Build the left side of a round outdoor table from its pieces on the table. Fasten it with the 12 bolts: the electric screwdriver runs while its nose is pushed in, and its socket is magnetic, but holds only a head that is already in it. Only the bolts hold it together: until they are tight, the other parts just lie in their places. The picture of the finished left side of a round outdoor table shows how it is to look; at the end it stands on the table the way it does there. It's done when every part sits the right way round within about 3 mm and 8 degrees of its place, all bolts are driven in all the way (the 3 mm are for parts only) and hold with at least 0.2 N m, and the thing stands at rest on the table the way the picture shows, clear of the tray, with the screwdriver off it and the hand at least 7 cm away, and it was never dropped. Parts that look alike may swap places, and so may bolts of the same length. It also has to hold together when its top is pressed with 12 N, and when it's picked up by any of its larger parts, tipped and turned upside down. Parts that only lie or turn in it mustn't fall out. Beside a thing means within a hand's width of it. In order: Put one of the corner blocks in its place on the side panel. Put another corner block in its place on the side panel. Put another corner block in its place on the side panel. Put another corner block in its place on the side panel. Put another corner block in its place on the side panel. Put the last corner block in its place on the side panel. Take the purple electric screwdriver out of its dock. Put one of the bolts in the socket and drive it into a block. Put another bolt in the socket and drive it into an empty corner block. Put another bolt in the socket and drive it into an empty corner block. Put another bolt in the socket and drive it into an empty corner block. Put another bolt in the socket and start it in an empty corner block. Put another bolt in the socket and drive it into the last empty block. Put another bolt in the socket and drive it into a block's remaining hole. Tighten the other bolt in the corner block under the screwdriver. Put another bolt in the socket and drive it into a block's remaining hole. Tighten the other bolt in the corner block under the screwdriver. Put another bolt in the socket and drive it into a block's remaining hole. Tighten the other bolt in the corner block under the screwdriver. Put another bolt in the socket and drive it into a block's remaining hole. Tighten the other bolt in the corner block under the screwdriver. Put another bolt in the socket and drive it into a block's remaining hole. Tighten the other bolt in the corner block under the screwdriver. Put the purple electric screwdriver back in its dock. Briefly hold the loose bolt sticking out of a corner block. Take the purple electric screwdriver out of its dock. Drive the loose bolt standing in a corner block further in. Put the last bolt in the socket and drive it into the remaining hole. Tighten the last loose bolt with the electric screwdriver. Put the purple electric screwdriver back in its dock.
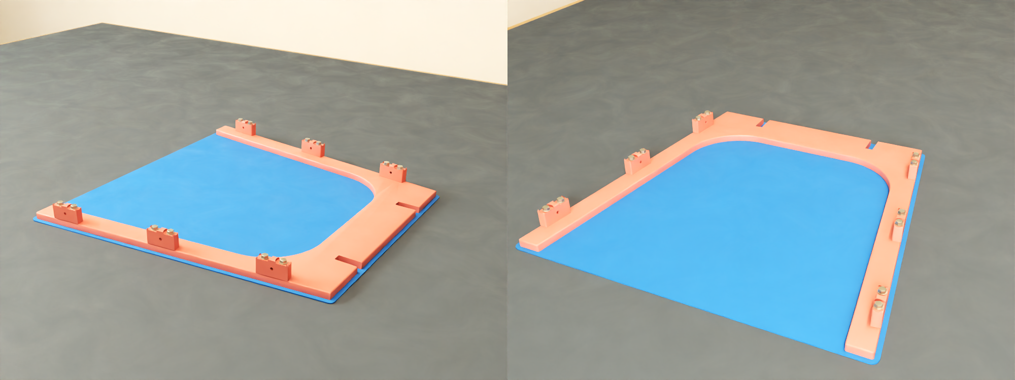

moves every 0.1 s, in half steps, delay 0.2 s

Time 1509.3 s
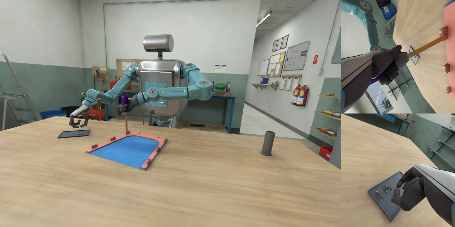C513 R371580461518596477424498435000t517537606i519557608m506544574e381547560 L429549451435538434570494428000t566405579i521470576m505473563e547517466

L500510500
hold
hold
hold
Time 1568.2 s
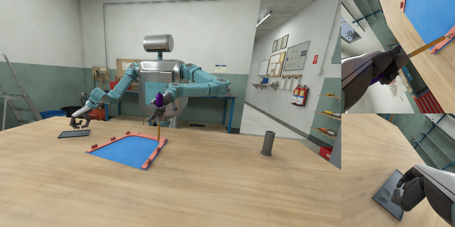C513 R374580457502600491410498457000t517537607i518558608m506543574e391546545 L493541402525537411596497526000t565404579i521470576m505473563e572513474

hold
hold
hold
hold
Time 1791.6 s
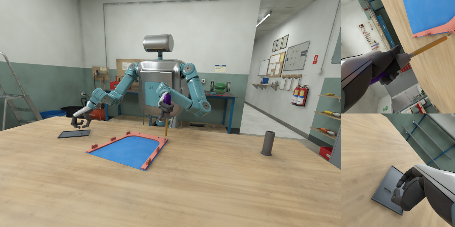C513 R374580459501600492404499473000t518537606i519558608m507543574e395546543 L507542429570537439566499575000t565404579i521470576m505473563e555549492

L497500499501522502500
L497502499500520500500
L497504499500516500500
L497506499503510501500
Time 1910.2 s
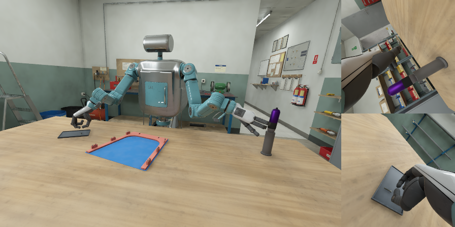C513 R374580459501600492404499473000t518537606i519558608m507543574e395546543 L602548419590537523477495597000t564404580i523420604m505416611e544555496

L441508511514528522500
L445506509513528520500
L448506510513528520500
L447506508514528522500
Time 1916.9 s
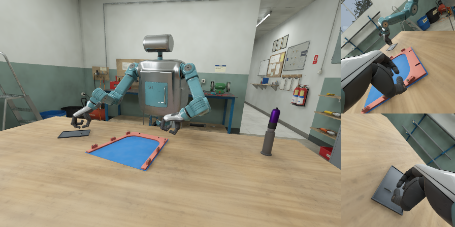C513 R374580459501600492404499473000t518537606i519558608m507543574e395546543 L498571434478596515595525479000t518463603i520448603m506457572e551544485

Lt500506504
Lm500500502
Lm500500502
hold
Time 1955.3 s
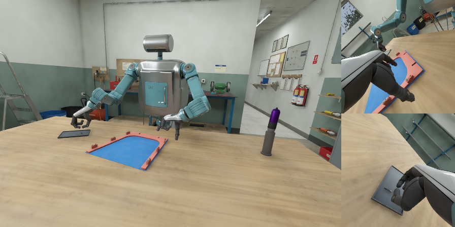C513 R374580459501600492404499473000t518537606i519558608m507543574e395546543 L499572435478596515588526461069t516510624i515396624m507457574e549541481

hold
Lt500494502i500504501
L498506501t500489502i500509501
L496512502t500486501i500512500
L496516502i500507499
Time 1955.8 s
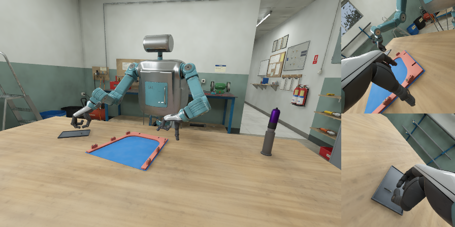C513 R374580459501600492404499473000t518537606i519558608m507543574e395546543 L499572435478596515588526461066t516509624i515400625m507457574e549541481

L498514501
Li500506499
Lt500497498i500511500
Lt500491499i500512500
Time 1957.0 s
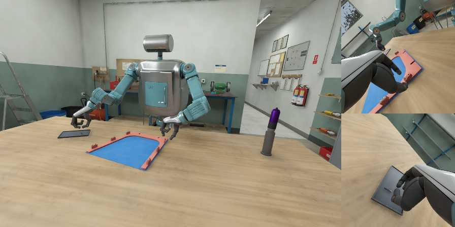C513 R374580459501600492404499473000t518537606i519558608m507543574e395546543 L498575435478596515588526461014t515476624i515436626m507457574e549542482

Lt501483494i503521492m500500497
Lt502475491i505526488
Lt502481493i503517492m500500497
Lt502487496i502509496m500500497
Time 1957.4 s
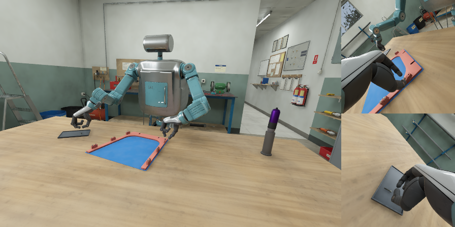C513 R374580459501600492404499473000t518537606i519558608m507543574e395546543 L498575435478596515588526461000t516464621i518452621m507457572e549542482

Lt502490497i501506497m500500497
Lt499506503i496486504m499500505
Li496487504
hold
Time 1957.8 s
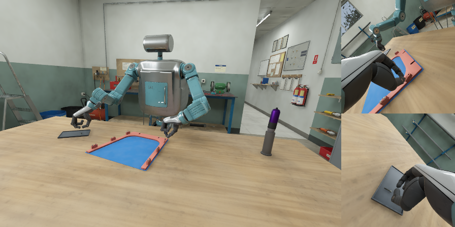C513 R374580459501600492404499473000t518537606i519558608m507543574e395546543 L498575435478596515588526461000t516461621i519451622m507457568e549542482

Lt500503501
hold
hold
hold
hold
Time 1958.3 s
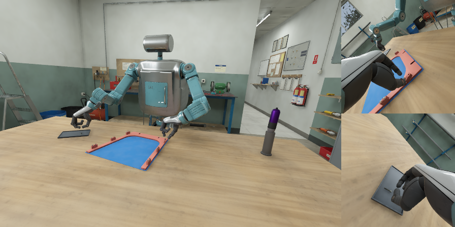C513 R374580459501600492404499473000t518537606i519558608m507543574e395546543 L498575435478596515588526461004t515467624i516439625m506457575e549542482

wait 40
L498502501
L496506502
L496510502
L497510503
L499508503500502500500
L498504501
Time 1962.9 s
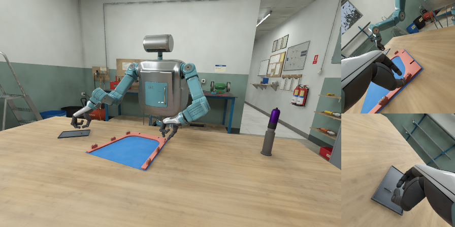C513 R374580459501600492404499473000t518537606i519558608m507543574e395546543 L497576435478596515588526461004t515467624i516439625m506457575e548542482

hold
L500500500
hold
hold
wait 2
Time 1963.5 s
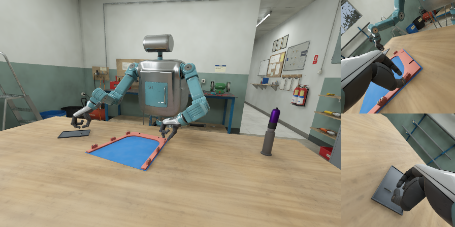C513 R374580459501600492404499473000t518537606i519558608m507543574e395546543 L497577436478596515588526461004t515467624i516439625m506457575e548542482

hold
L498502501
L496504502
L497506503
L499506503
L500506500
L500506500
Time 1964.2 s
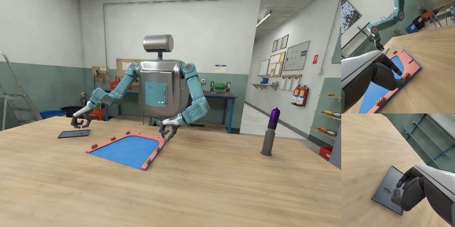C513 R374580459501600492404499473000t518537606i519558608m507543574e395546543 L497578436478596515588526461004t515467624i516439625m506457575e548543482

hold
L498502501
hold
hold
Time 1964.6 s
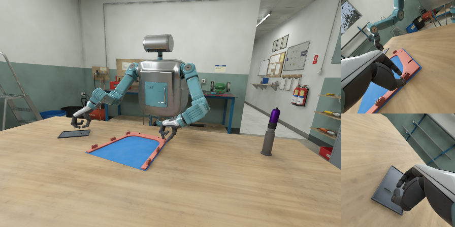C513 R374580459501600492404499473000t518537606i519558608m507543574e395546543 L497579436478596515588526461004t515467624i516439625m506457575e548543482

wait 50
L499502498t500497500i500503500
Lt500496500i500504500
Lt500496500i500505500
Lt500496500i500505500
Lt500496500i501505500
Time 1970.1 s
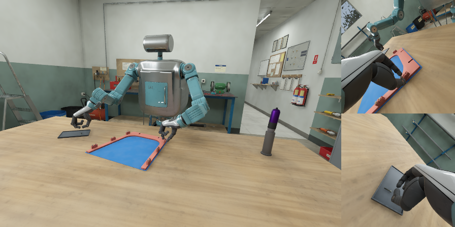C513 R374580459501600492404499473000t518537606i519558608m507543574e395546543 L496579436478596515588526461000t515465624i516442625m506457575e548543482

Lt500499500i500502499
Lt502487495i503514494m500500498
Lt503475489i505525487m501500497
Lt504469484i506531483
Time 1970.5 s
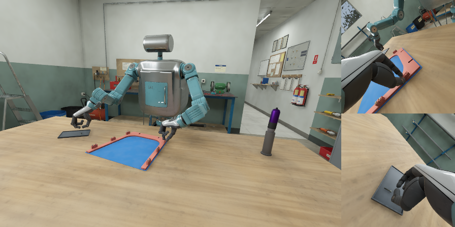C513 R374580459501600492404499473000t518537606i519558608m507543574e395546543 L496579436478596515588526461000t515463625i516444626m506457575e548543482

Lm500500497
Lm500500497
Lt506477488i504522486m500500497
Lt509482491m500500497
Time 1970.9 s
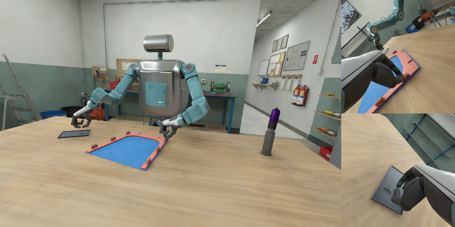C513 R374580459501600491404499473000t518537606i519557608m507543574e395546543 L497579436478596515588526461000t511453620i518454622m506456571e548543482

Lt508488495i502510494m500500497
Lm500500497
Lm500500497
Lt508487493m500500497
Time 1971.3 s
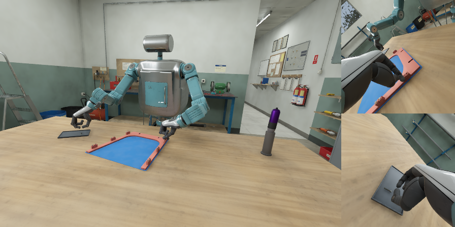C513 R374580459501600491404499473000t518537606i519557608m507543574e395546543 L497579436478596515588526461000t510446617i520464617m506455568e548543482

Li502510493m500500497
Lm500500497
Lt508488494
Lm500500498
hold
hold
hold
Lm500501499
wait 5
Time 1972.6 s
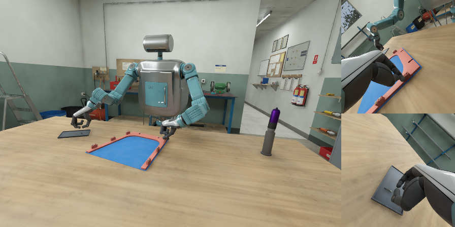C513 R374580459501600492404499473000t518537606i519557608m507543574e395546543 L496579436478596515588526461000t510445617i520465617m506454564e548543482

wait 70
L500498500
L502496499
L502492499
L504486498
L505476498t507496498i500501499m500501501
L507466497t505514505i497483506m500503505e512488492
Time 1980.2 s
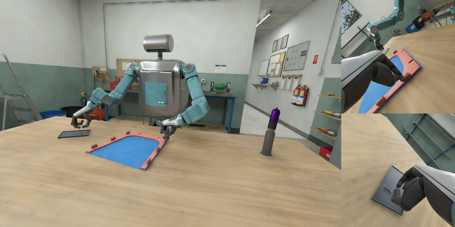C513 R374580459501600492404499473000t518537606i519557608m507543574e395546543 L497577436478596515588526461000t510445617i520465617m506454564e548542482

L508460494t502528507i496471508m500502509e521480488
L509456491t503528507i497475507m500501505e524474485
L509458491t503526506i496473507m500500503e522474486
L508462494t505512502i498486502m500500502
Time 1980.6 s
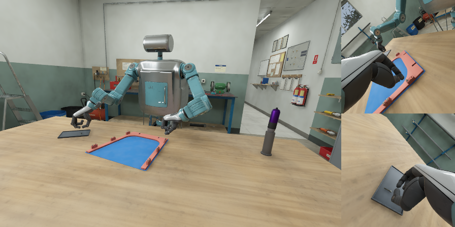C513 R374580459501600491404499473000t518537606i519557608m507543574e395546543 L499569434478596515588526461000t510463622i517444624m506457571e552538480

L507470497
L504480498m500500502
L501490497t501501500m500500502
hold
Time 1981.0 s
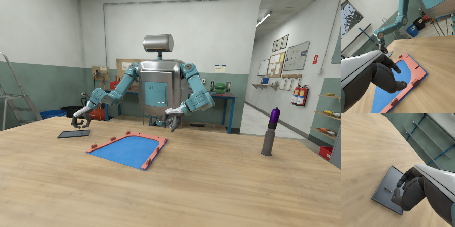C513 R374580459501600492404499473000t518537606i519557608m507543574e395546543 L500563434478596515588526461016t514475624i515431626m506457573e554536478

hold
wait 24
Lt504499501i500500499m500499501
Lt526487498i502501495m499498507
Lt546467486i503494489m499487522
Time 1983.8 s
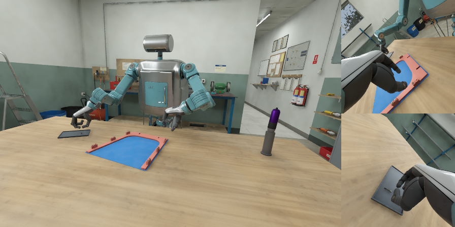C513 R374580459501600492404499473000t518537606i519557608m507543574e395546543 L500562433478596515588526461017t515475624i515430626m506457574e554535478

Lt548449470i506490484m498471531
Lt528444459i504490487m499468527
Lt505456466i503496491m500476514
Lt497477481i502496495m500485506
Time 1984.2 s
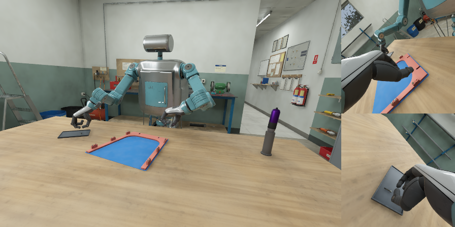C513 R374580459501600492404499473000t518537606i519557608m507543574e395546543 L500562433478596515588526461000t567438606i520425612m505439601e554535478

Lt495490492m500491502
Lt496497498
hold
Lt498500501
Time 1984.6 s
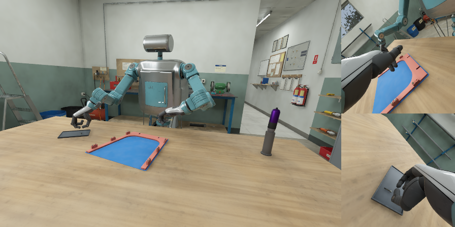C513 R374580459501600492404499473000t518537606i519557608m507543574e395546543 L500562433478596515588526461000t567405579i523420605m505418611e554535478

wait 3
L504500500499498498500
L511498500498494496500
L521496497495488493500
L530494498491484489500
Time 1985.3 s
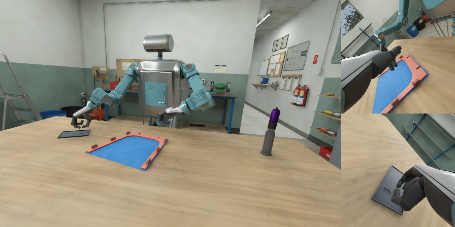C513 R374580459501600492404499473000t518537606i519557608m507543574e395546543 L501562433479597514589525462000t564405580i523419605m505416611e555535478

L540494497489478485500
L547492497486472484500
L551492497486470482500
L553494496486472482500
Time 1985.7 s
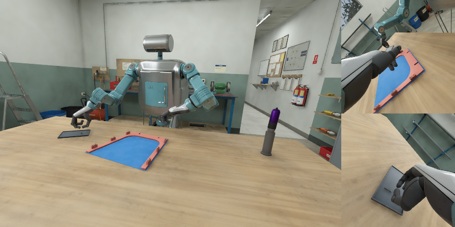C513 R374580459501600491404499473000t518537606i519557608m507543574e395546543 L508561432486599505595515473000t564405580i523419605m505416611e564536483

L552494494486472482500
L551492493486470482500
L550492493487470482500
L549492496487470480500
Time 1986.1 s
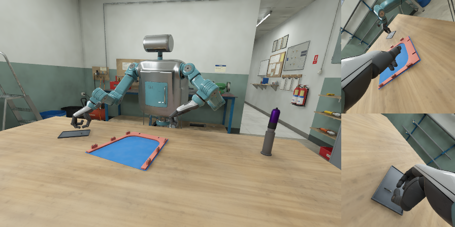C513 R374580459501600491404499473000t518537606i519557608m507543574e395546543 L520559431500600492600500494000t564405580i523419605m505416611e575534490

L550492495485470480500
L552492494486470482500
L552494494486472482500
L550494495485472480500
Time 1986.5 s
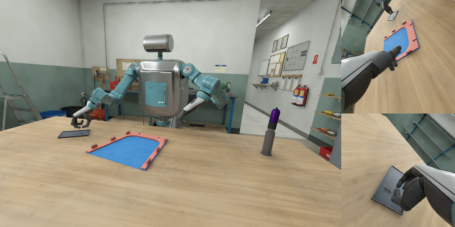C513 R374580459501600491404499473000t518537606i519557608m507543574e395546543 L532558429517597484597486518000t564405580i523419605m505416611e583531495

L550492495485470480500
L551492493486470482500
L551494493487470482500
L551496493487470480500
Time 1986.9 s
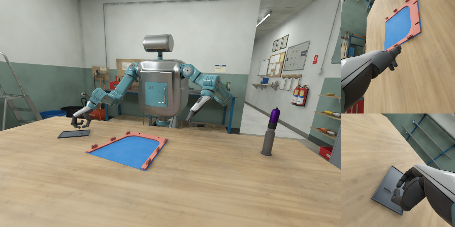C513 R374580459501600491404499473000t518537606i519557608m507543574e395546543 L543556428534592479588477540000t564405580i523419605m505416611e588529500

L551496493485470480500
L551496493485470480500
L551496491487470480500
L549496492487472482500
